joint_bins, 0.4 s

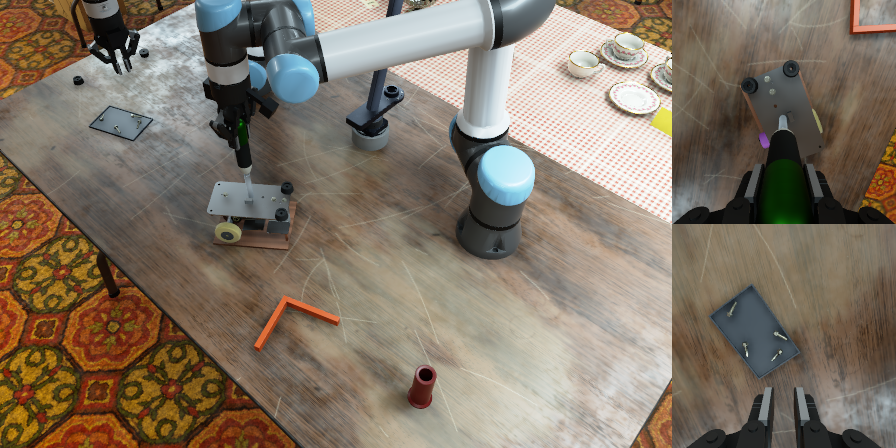R joints -41 -23 131 109 90 -117, 383 -517 951, 0 1 -100, -97 25 0, 16. L joints 36 6 91 98 90 -38, 416 -5 1053, 0 -1 -100, 96 27 0, 31. Camera 925 739 1859, -46 -43 -78, -68 73 0

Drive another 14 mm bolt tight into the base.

128 128 128 128 128 128 49 128 128 128 129 128 128 3
